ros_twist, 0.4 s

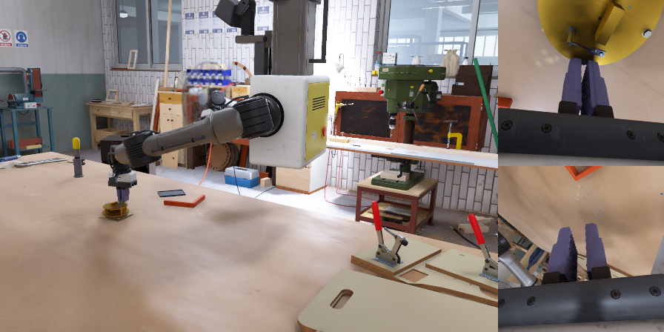R 489 -324 266, -7 59 -80, -34 -77 -54, 14. L 646 72 59, 0 0 -100, 98 18 0, 5. Base. Camera -440 1363 557, 39 -90 -22, -92 -40 1

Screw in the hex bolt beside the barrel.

right_twist: {linear: {x: 0.000, y: 0.000, z: 0.000}, angular: {x: 0.00, y: 0.00, z: 0.00}}
right_gripper: {position: 0.014}
left_twist: {linear: {x: -0.025, y: 0.006, z: 0.000}, angular: {x: 0.01, y: 0.01, z: -1.88}}
left_gripper: {position: 0.006}
cmd_vel: {linear: {x: 0.000, y: 0.000}, angular: {z: 0.000}}
